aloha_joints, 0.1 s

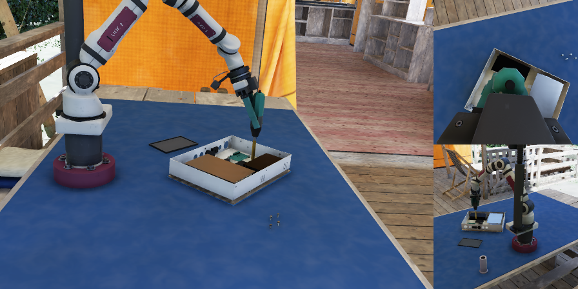R joints -19 31 98 -42 38 54, 499 94 160, 43 -17 -89, -35 -94 1, 34. Camera 283 -1167 557, 7 93 -35, 100 -5 8
[-0.327, 0.546, 1.714, -0.735, 0.669, 0.949, 0.43]

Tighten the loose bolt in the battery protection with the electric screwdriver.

[-0.328, 0.543, 1.712, -0.734, 0.675, 0.945, 0.00]
